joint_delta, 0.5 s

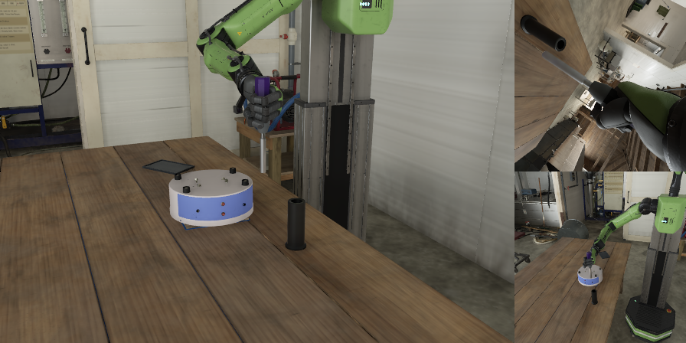R joints -12 56 101 -13 -35, 549 -475 296, 76 -63 -17, 61 78 -16, 0, tips 35 65 102, 20 37 69, 6 37 68, -9 33 65. Torso joints 816. Base. Camera 1539 -721 508, -92 24 -31, 26 97 -1

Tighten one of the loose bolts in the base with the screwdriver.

R487535489487546500t499507495i501507486m500508487r500508484 B500500360
